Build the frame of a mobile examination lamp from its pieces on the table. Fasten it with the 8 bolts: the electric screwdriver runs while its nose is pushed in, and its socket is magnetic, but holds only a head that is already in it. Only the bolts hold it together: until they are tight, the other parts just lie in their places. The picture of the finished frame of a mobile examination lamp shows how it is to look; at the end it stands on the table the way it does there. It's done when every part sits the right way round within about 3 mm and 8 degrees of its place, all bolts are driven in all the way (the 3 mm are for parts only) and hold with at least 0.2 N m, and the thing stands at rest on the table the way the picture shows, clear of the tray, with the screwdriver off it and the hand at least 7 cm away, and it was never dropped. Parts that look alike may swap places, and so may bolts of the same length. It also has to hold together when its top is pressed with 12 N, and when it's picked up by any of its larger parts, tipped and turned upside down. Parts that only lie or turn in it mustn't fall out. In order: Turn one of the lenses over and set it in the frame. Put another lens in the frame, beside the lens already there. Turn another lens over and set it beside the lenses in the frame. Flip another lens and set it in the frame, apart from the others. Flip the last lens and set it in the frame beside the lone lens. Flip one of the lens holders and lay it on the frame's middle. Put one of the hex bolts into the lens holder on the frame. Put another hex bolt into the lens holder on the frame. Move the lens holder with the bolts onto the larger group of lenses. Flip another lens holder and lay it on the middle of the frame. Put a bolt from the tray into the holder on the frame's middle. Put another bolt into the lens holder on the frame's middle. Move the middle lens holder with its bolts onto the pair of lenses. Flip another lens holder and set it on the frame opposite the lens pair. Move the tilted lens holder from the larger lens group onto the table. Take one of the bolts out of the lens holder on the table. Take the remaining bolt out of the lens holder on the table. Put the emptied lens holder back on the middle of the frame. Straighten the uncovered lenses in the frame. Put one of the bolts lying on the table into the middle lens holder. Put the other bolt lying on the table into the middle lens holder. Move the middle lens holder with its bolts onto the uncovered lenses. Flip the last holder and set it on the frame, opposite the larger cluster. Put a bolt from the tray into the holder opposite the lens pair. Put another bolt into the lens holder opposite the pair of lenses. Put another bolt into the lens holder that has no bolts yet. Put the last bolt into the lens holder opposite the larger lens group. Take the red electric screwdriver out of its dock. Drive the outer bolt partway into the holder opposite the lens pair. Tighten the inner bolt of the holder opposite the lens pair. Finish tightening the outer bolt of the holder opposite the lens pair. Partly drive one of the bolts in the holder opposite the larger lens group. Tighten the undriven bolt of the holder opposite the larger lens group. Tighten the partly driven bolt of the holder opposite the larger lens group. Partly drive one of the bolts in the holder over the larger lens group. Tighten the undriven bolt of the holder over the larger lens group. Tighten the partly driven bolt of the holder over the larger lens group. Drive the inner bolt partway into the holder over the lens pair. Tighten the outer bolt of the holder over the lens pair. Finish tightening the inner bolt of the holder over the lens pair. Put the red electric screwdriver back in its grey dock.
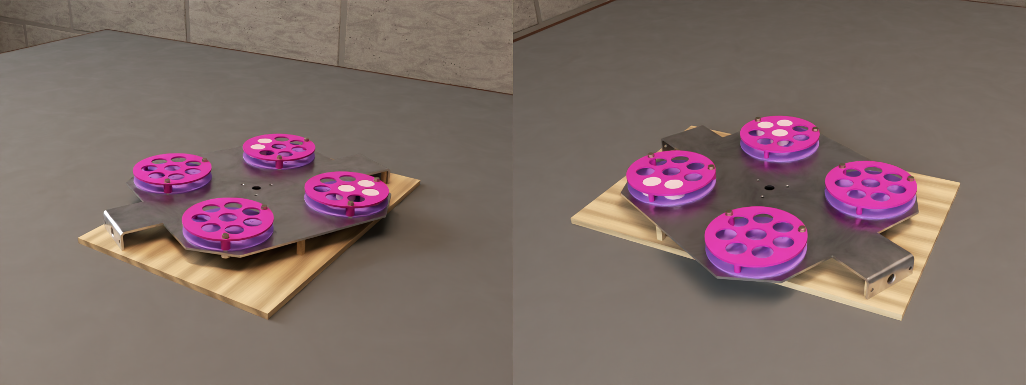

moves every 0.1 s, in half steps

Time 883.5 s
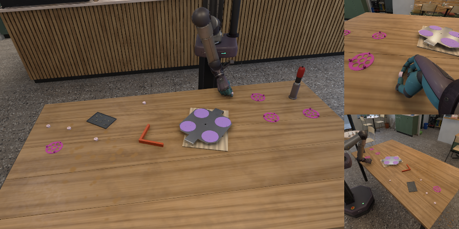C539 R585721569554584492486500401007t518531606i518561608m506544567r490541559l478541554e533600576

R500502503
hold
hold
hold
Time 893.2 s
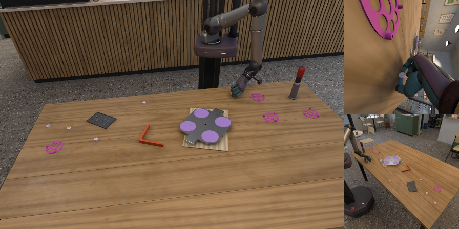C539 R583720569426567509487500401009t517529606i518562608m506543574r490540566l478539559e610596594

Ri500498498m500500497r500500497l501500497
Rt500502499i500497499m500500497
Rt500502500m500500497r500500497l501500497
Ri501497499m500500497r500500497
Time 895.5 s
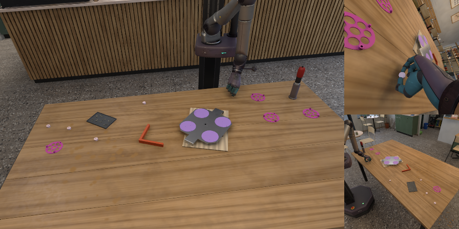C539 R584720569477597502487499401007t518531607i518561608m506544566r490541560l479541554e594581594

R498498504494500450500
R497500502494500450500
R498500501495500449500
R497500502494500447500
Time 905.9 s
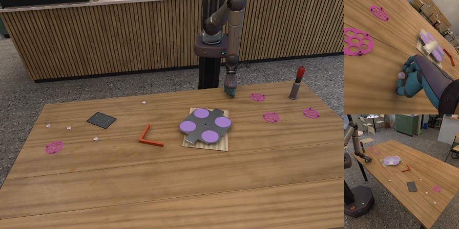C539 R585722569500600499487499401017t516524606i517570607m506543574r490540566l478539559e579584584

hold
hold
Rt501500500i500500501
hold
hold
Ri499500501
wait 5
Rt500504500i500496501
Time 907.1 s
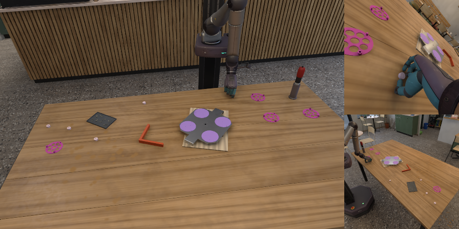C539 R585722569500600499487499401017t517524606i517569607m506543574r490540566l478539559e579584584

Rt500505500
Ri501495500
Ri501495500
Rt500502500i500495500
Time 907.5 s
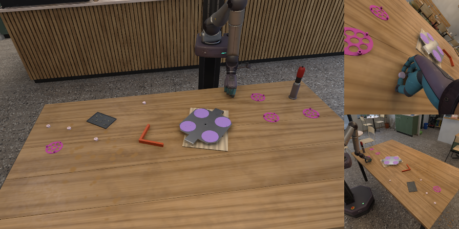C539 R585722569500600499487499401009t517529606i518563607m506543574r490540566l478539559e579584584

Ri500495500
Rt500498500i500500501
Rt500501499i500498499m500500499r500500499l501501499
Rt500502499m500500497r500500497l501501497
Rt500504499i500497499
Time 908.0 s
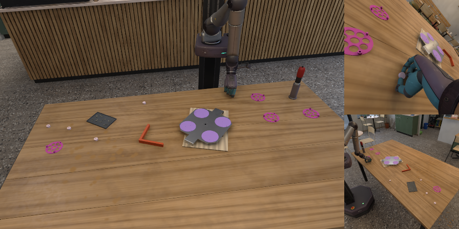C539 R585722569500600499487499401008t517530606i518562607m506543572r490540564l479540557e579584584

Rm500500497r500500497l500500498
Ri500496499m500500497r500500497l500500498
Rm500500497l500500498
Rm500500497r500501498l500501498
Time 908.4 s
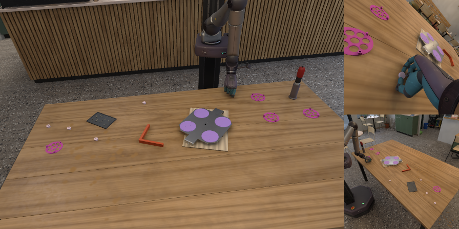C539 R585722569500600499487499401007t517531606i518562607m506543569r490540561l479540555e579584584

Rm500500497r500501498l500501498
Rm500501498
Rr500501499
hold
Ri501496499
hold
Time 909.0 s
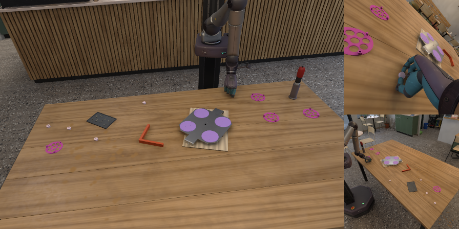C539 R585722569500600499487499401007t517531606i518562607m506544566r490542559l478541553e579584584

hold
hold
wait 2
R500496503
R498492501
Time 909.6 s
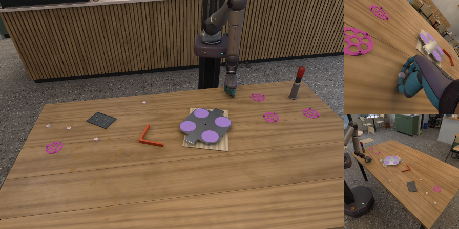C539 R585722569500600499487499401007t518531606i518562608m506544566r490542559l478541553e579584585

R499484498
R495478494
R490470480500498500500
R485468466
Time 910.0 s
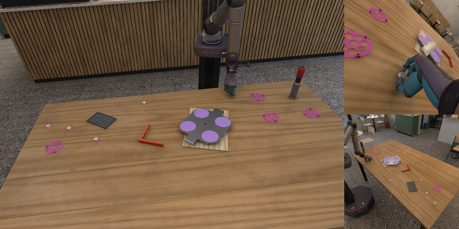C539 R585719568500600499487499401007t517531606i518562608m506544566r490542559l478541553e578581587

R478470442500496500500
R474474423500496500500
R467478403500494500500
R462482389500494500500
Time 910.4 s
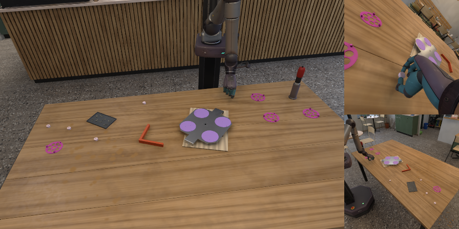C539 R580715555500600500489500401007t517531606i518562608m506544566r490542559l478541553e573577590

R459484382500492500500
R455484377
R455484377498492501500
R455484377498492501500
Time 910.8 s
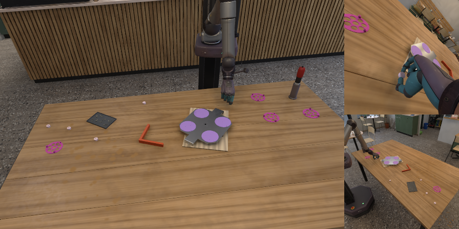C539 R574713536499600500493500400007t517531606i518562608m506544566r490542559l478541553e567577588

R456484378500492500500
R458484377500494500500
R459484382499494498500
R462486387499494498500t500501499
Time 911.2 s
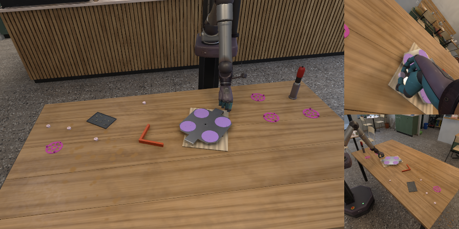C539 R567711516499600500497500400007t517531606i518562608m506544566r490542559l478541553e562580585

R466486399499494498500
R471488415
R477490438498496501500
R484492457
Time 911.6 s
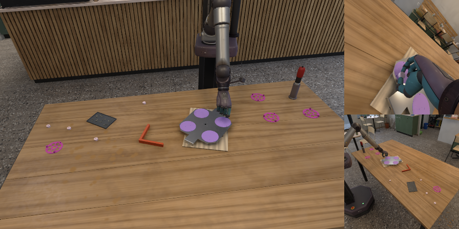C539 R563709503499600500500500400007t518531606i518562608m506544566r490542559l478541553e558584581

R491494477
hold
hold
R498498501499500498500
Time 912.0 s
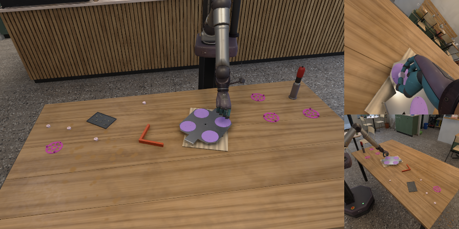C539 R562709501499600500500500400007t518531606i518562608m506544566r490542559l478541553e558585580

Ri500496498
hold
hold
hold
R498498501
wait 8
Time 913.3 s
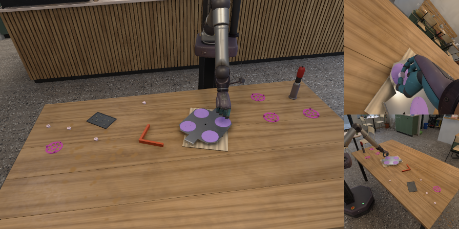C539 R562709501500600499500499400007t518531606i518562608m506544566r490542559l478541553e557585580

hold
hold
hold
hold
hold
hold
hold
hold
hold
Ri501495498
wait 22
R498502501
R498508501501500502500
R499516498500500503500
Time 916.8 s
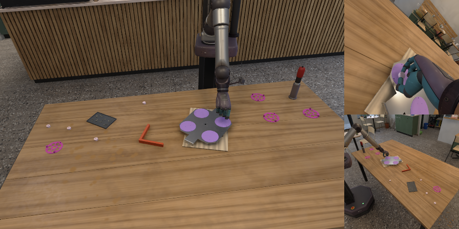C539 R562710501499600500500500400007t518531606i518561608m506544566r490542559l478541553e557586580

R499524498
R499528498498500504500t499501500
R498526501
R498520501i501495497
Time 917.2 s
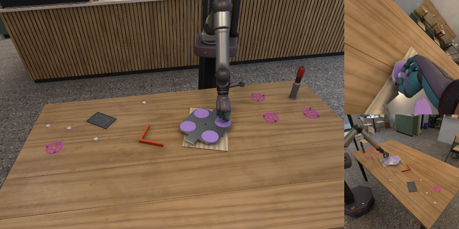C539 R562714500497600499500499400007t517531607i518561608m506544566r490542559l478541553e558589578

R500512503
R498508504
Ri501496498
R498500501
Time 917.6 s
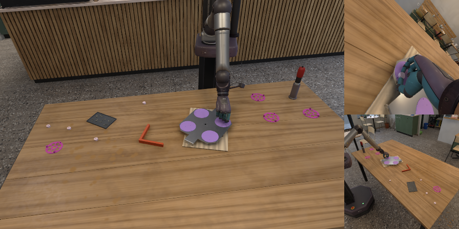C539 R562715501497600499500499400007t517531607i518561607m506544566r490542559l478541553e559590577

hold
hold
hold
hold
Rt500502499
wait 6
Ri500496498
